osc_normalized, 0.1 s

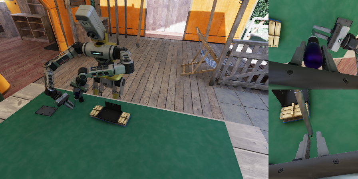R 475 -58 83, -2 81 -59, 100 3 0, 16. L 471 20 226, 1 -43 -90, 9 -90 43, 35. Base. Camera 1111 638 852, -78 -23 -59, -30 95 2

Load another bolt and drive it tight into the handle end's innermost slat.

[0.000, 0.000, 0.000, 0.000, 0.000, 0.000, 0.64, 0.000, 0.000, 0.000, 0.000, 0.000, 0.000, 1.00, 0.000, 0.000, 0.000]
